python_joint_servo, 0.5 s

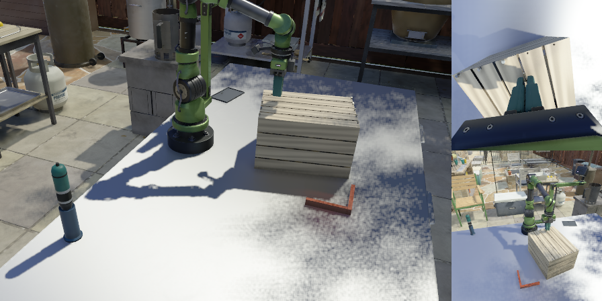R joints 18 -6 30 117 -20 81 -17, 289 73 223, 0 0 -100, -7 100 0, 6. Camera 542 -1176 745, -28 81 -51, 94 34 3
arm.servo_j([0.310, -0.111, 0.519, 2.037, -0.348, 1.417, -0.294])
arm.gripper.move(0.006)

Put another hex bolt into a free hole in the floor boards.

arm.servo_j([0.313, -0.113, 0.514, 2.067, -0.334, 1.382, -0.274])
arm.gripper.move(0.000)
